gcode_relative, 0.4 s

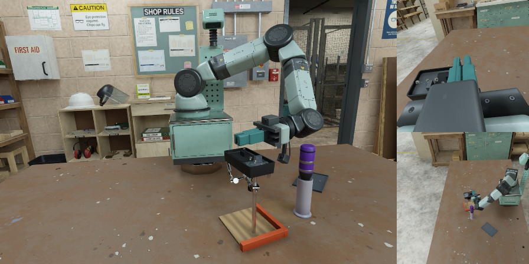R 386 77 233, 27 -96 -8, -96 -28 4, 6. Camera 917 -73 391, -97 7 -24, 8 100 -4

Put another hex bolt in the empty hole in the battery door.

G91 G1 X-0.1 Y1.4 Z-5.3 A0.0 B0.0 C0.0 S0.2
